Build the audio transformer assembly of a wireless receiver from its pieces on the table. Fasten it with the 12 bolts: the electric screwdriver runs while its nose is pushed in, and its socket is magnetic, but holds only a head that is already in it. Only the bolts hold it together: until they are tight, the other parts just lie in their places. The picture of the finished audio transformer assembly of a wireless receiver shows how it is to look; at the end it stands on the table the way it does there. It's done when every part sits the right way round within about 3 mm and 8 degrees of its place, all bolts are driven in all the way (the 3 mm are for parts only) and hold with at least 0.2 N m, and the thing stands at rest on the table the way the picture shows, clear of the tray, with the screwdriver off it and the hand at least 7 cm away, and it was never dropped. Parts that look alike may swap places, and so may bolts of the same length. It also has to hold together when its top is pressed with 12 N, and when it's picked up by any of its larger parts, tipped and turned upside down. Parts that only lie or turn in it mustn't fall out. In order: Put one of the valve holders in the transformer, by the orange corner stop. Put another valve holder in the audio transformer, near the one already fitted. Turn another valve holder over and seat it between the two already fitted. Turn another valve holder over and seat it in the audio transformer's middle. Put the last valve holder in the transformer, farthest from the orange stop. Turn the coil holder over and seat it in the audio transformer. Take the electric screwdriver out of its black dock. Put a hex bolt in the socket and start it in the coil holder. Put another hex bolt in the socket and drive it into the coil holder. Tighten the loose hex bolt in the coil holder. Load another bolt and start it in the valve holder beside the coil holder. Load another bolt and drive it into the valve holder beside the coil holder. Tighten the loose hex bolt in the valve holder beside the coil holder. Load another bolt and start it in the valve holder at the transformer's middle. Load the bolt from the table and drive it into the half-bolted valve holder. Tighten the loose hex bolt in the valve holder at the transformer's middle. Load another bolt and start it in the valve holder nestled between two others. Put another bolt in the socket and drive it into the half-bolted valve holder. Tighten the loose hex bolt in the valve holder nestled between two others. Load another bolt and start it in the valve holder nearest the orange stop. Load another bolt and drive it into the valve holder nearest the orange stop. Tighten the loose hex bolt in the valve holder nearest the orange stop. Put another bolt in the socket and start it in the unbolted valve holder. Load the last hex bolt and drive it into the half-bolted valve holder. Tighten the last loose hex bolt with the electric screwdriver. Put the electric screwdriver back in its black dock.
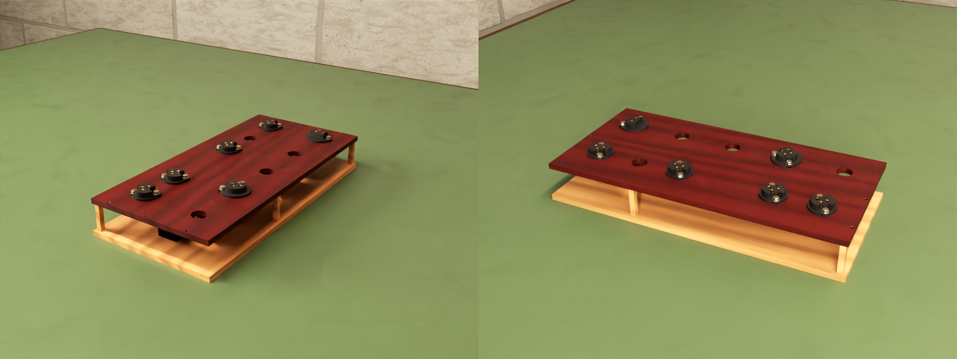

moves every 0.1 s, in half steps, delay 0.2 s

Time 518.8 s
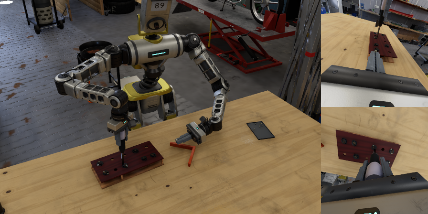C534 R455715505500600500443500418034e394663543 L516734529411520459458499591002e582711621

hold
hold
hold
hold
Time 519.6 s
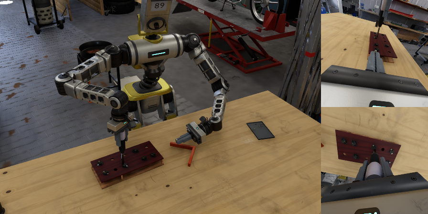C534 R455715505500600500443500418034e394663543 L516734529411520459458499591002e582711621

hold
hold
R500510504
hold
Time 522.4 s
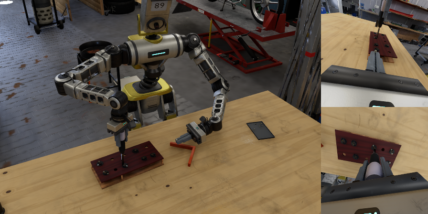C534 R455716505500600500443500418034e393663544 L516734529411520459458499591002e582711621

R498496505500496500500
R499492503499492498500
R498490501502490499500
R500486500
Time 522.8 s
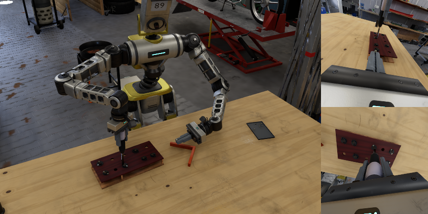C534 R455715506500600499444499417034e393663543 L516734529411520459458499591002e582711621

R501478502
R499472503
R499474503
R508482498497504499500
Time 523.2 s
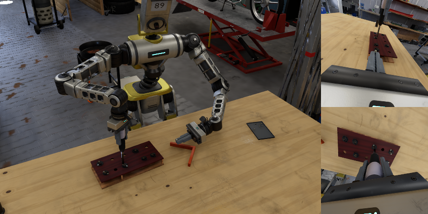C534 R455713505500600500447500415034e394663543 L516734529411520459458499591002e582711621

R519490493497508499500
R519500488500508500500
R513506491500506500500
R507506496
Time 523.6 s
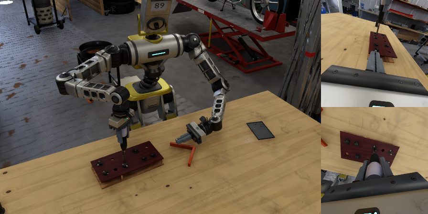C534 R458710504500600500444500417034e395662542 L516734529411520459458499591002e582711621

R504502498
hold
hold
R499496503
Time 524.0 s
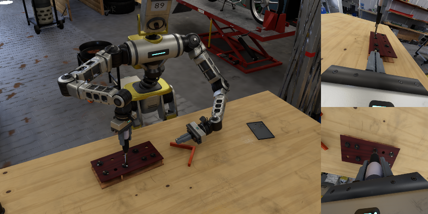C534 R460712502500600500443500418034e398663540 L516734529411520459458499591002e582711621

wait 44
R499496503
R499500503
R500504504
R497506504
R496506502
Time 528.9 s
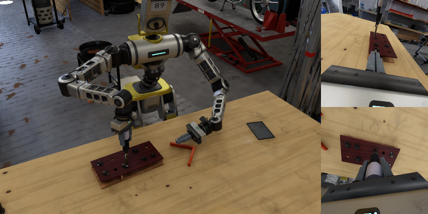C534 R460713502500600500443500418034e398663540 L516734529411520459458499591002e581711621

R498508501
R499510503
R499516503
R497516504
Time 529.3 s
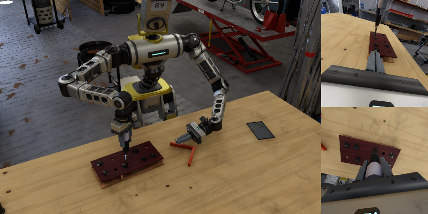C534 R460714502500600500443500418034e398664540 L516734529411520459458499591002e582711621

R498514505
hold
hold
R498508505
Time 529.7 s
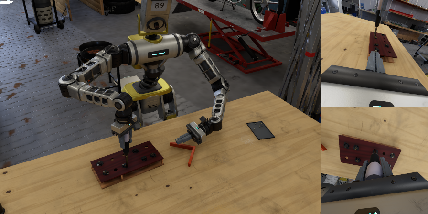C534 R460716502500600500443500418034e398664540 L516734529411520459458499591002e582711621

hold
hold
R497508504
hold
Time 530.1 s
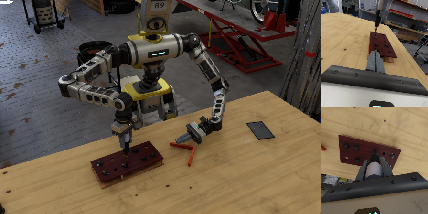C534 R460716502500600500443500418034e398664540 L516734529411520459458499591002e582711621

R497508504500502500500
R498508505
hold
hold
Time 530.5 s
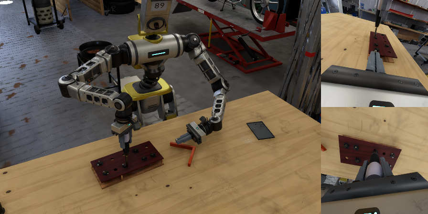C534 R460716502500600500442500418034e398664540 L516734529411520459458499591002e581711621

hold
R500508504
hold
R497508504
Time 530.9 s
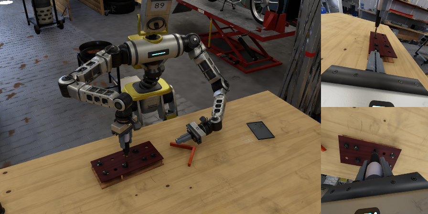C534 R460716503500600500442500418034e398664540 L516734529411520459458499591002e581711621

hold
R497510504
hold
hold
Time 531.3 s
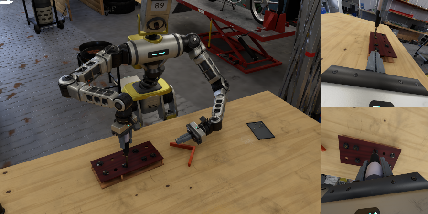C534 R460716502500600500442500418034e398664540 L516734529411520459458499591002e581711621

hold
hold
hold
hold
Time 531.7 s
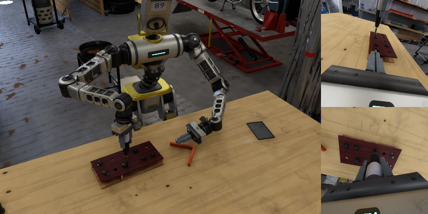C534 R460716502500600500442500418034e398664540 L516734529411520459458499591002e581711621

R498510505
hold
R496510506
hold
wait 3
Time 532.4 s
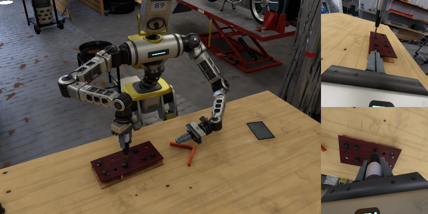C534 R460716503500600499442500418034e398664541 L516734529411520459458499591002e582711621

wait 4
R497508504
R498502505500498500500
R498494505500494500500
R498492505500492500500
R497490504500490500500
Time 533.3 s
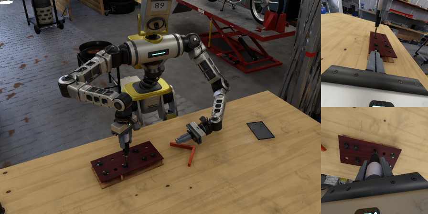C534 R460716503501600499443500418034e398664541 L516734529411520459458499591002e581711621

R497484504
R496478502
R499474503
R499472503
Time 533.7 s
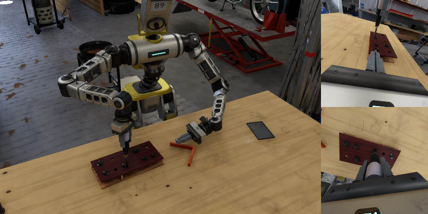C534 R460714503501600499448500415034e397664541 L516734529411520459458499591002e582711621

R499474503500504500500
R499476503500508500500
R502482504500508500500
R502488504500506500500
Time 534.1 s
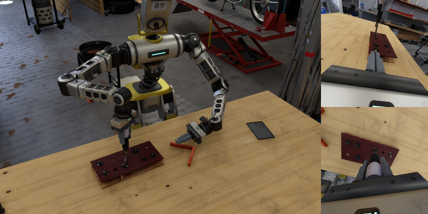C534 R460710503500600500447500415034e398662540 L516734529411520459458499591002e582711621

R501492502500504500500
hold
hold
hold
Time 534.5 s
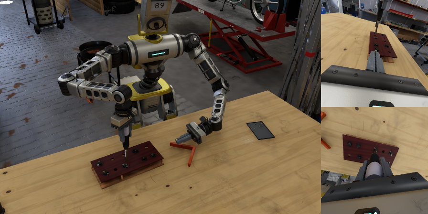C534 R460707503500600500443500418034e398662540 L516734529411520459458499591002e582711621

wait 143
R500496504
R506494508
R516490514
R532484520
R548480525
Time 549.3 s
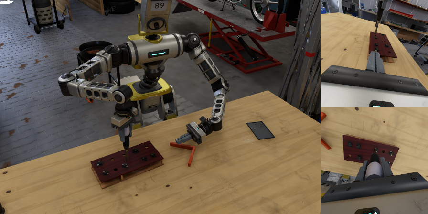C534 R461707503500600500443500418034e399662540 L516734529411520459458499591002e581711621

R561476532499500498500
R571476538e545488478
R578476544
R583474545499500498500
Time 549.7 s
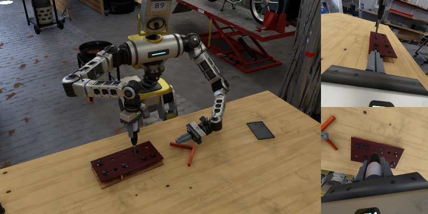C534 R471704508500600500443500418034e405661536 L516734529411520459458499591002e582711621

R583472545
R581472546497500499500
R583472545
R582474544499500498500
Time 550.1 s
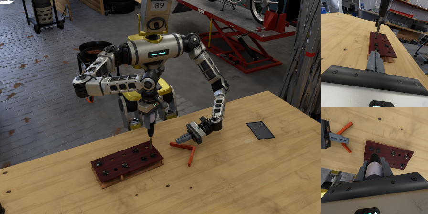C534 R489699517501600499443500418034e419659531 L516734529411520459458499591002e582711621

R573480539e569480495
R563484536499500498500e555468499
R550486529
R538490521
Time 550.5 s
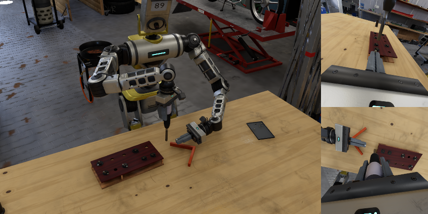C534 R506695526501600499443500418034e435656529 L516734529411520459458499591002e581711621

R522496513499500498500
R511498508
R504498504
hold
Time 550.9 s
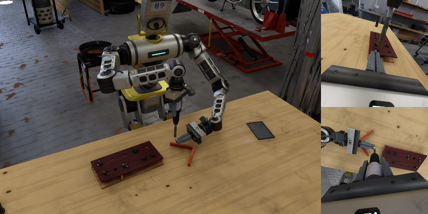C534 R515694530502600498442500418034e443653529 L516734529411520459458499591002e582711621

hold
hold
hold
hold
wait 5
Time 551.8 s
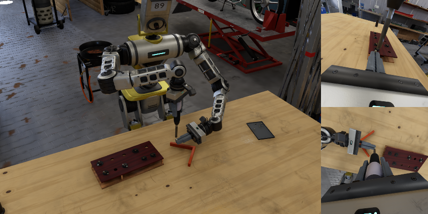C534 R516695531502600498442500418034e444653529 L516734530411520459458499591002e582711621

hold
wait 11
L497494504
L496490506
L496490509
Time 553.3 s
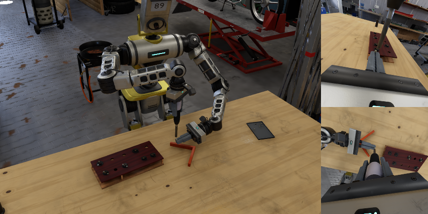C534 R516694531502600498442500418034e444653529 L516734530411520459458499591002e582711621

L496488506
L497484504
L498484501
L500484500
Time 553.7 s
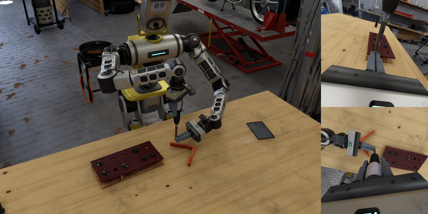C534 R516694531502600498442500418034e444653529 L515732531411520459458499591002e583711623

L500482500
L500484500
hold
hold
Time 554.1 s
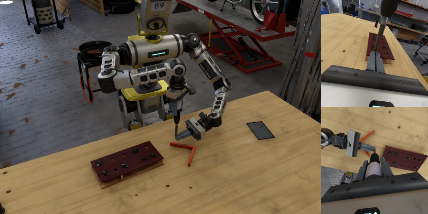C534 R516693531503600498442500418034e444653529 L515730531411521459458499591002e584710623

L498494501
L498502501
L500506500
hold
